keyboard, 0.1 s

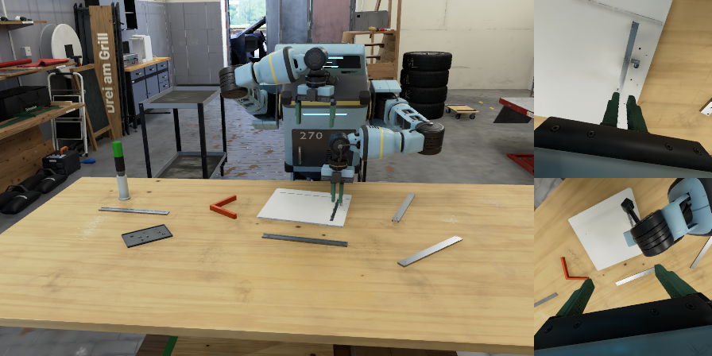R 155 335 1425, 0 100 0, 90 0 -44, 106. L 242 622 1435, 0 100 -1, 96 -1 -28, 14. Base. Camera 681, -1 35 94, 100 2 0

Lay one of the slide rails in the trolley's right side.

R> a3 f8 s8 e9 x4 L> d19 r6 s2
